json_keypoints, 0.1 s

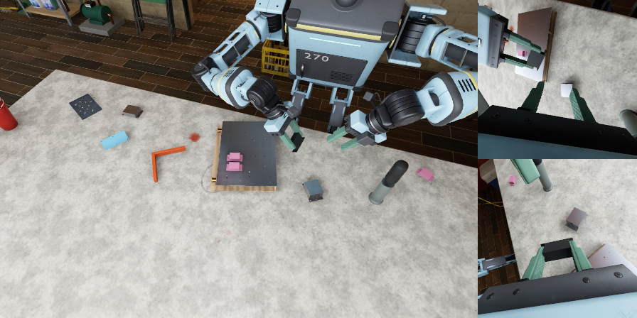R 488 -39 156, 2 59 -80, 97 -19 -12, 46. L 499 92 204, 2 -55 -84, -20 82 -54, 51. Base. Camera 1098 9 857, -55 -23 -81, -34 94 -3
{"right": {"points": [485.0, -110.0, 252.9, 455.5, -32.2, 160.3, 519.6, -44.9, 152.6]}, "left": {"points": [497.5, 157.6, 304.7, 492.2, 120.6, 185.3, 506.6, 63.0, 223.3]}, "base": [0.0, 0.0, 0.000]}

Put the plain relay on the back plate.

{"right": {"points": [468.5, -129.3, 251.5, 447.4, -63.0, 149.8, 496.5, -87.7, 138.9]}, "left": {"points": [498.1, 184.0, 317.1, 486.3, 170.0, 193.3, 514.3, 110.0, 217.5]}, "base": [0.0, -0.1, 0.000]}
